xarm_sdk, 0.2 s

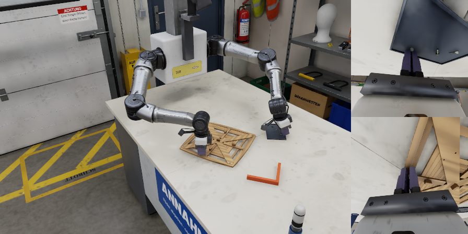R 581 -231 33, -1 0 -100, -79 62 1, 6. L 676 228 21, 14 31 -94, -91 41 0, 2. Base. Camera 1524 -851 896, -77 40 -51, 49 87 -6
right.set_servo_cartesian([580.9, -231.2, 32.8, 179.6, -0.1, -128.1])
right.set_gripper_position(54)
left.set_servo_cartesian([676.1, 228.3, 20.8, 179.8, 20.0, -114.4])
left.set_gripper_position(15)
base.move(0.0, 0.0, 0.0)

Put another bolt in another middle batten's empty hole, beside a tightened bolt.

right.set_servo_cartesian([580.7, -231.1, 32.8, 179.6, 0.0, -128.0])
right.set_gripper_position(2)
left.set_servo_cartesian([675.2, 228.8, 23.8, 179.7, 20.1, -114.5])
left.set_gripper_position(4)
